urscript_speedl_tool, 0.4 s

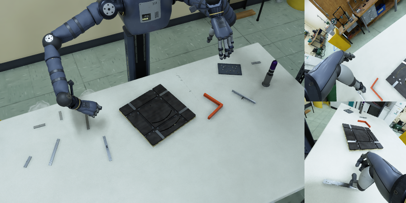R -324 1288 1010, -5 96 28, 100 3 5, 13, tips 17 27 107, 18 67 107, 7 44 74, -10 40 66, -22 39 60. L 277 864 1026, 0 100 0, -40 0 92, 96, tips 15 12 123, 21 -106 124, 4 -106 125, -13 -107 122, -28 -104 102. Base. Camera 1369, 0 77 64, 100 0 0

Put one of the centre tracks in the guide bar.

speedl(in_tool([-0.047, -0.064, 0.083, 0.05, 0.06, -0.43]), a=5) # right
rq_move(219) # right
set_thumb([0.000, 0.000, 0.000]) # right
set_index([0.000, 0.000, 0.000]) # right
set_middle([0.000, 0.000, 0.000]) # right
set_ring([0.000, 0.000, 0.000]) # right
set_little([0.000, 0.000, 0.000]) # right
speedl(in_tool([0.000, 0.000, 0.000, 0.00, 0.00, 0.00]), a=5) # left
rq_move(0) # left
set_thumb([0.000, 0.000, 0.000]) # left
set_index([0.000, 0.000, 0.000]) # left
set_middle([0.000, 0.000, 0.000]) # left
set_ring([0.000, 0.000, 0.000]) # left
set_little([0.000, 0.000, 0.000]) # left
set_base([0.000, 0.000, 0.000])
